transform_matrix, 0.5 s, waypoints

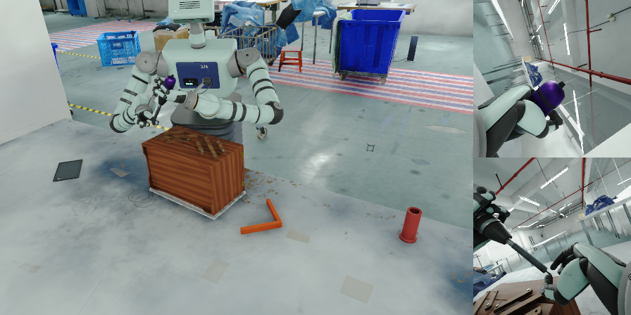R 570 -69 238, 56 79 -24, 83 -51 25, 5, tips 15 27 90, 15 52 91, 6 37 62. L 566 -34 400, -23 -79 56, -96 26 -3, 0, tips 11 -38 97, 17 -27 98, 5 -37 69. Base. Camera 1683 390 750, -86 -13 -49, -13 99 -4
right matrix: -0.073 0.827 0.558 0.570 0.336 -0.506 0.794 -0.069 0.939 0.245 -0.241 0.238; gripper: 0.005; thumb: 0.015 0.027 0.090; index: 0.015 0.052 0.091; middle: 0.006 0.037 0.062
left matrix: 0.124 -0.965 -0.233 0.566 0.548 0.262 -0.795 -0.034 0.828 -0.029 0.561 0.400; gripper: 0.000; thumb: 0.011 -0.038 0.097; index: 0.017 -0.027 0.098; middle: 0.005 -0.037 0.069
base: 0.000 0.000 0.000

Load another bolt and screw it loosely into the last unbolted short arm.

right matrix: -0.073 0.827 0.558 0.567 0.344 -0.504 0.792 -0.073 0.936 0.250 -0.247 0.239; thumb: 0.014 0.027 0.090; index: 0.015 0.051 0.091
left matrix: 0.118 -0.966 -0.231 0.567 0.543 0.258 -0.799 -0.032 0.831 -0.031 0.555 0.405; thumb: 0.025 -0.053 0.090; index: 0.021 -0.008 0.082; middle: 0.005 -0.036 0.062
